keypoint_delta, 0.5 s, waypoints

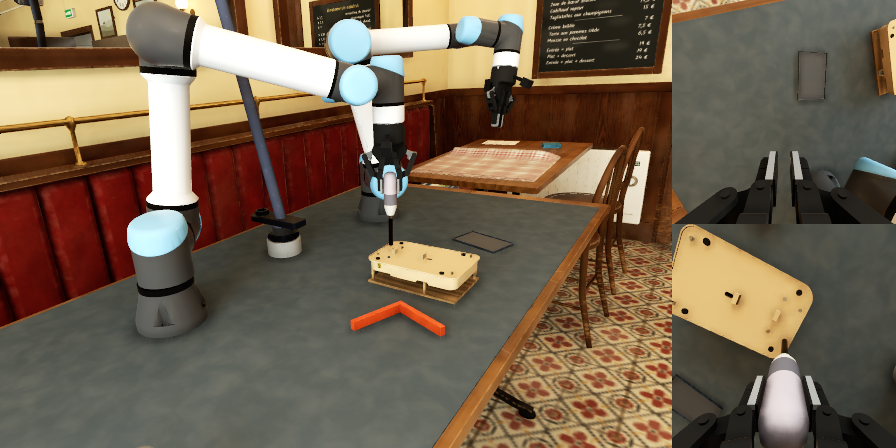R 117 270 1102, 0 100 0, -98 0 19, 33. L 485 165 1425, -16 97 -20, -79 -25 -56, 11. Camera 1257, -2 32 95, 100 6 0

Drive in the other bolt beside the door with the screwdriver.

R498506500493499501512500497 L500500500500499501500499500
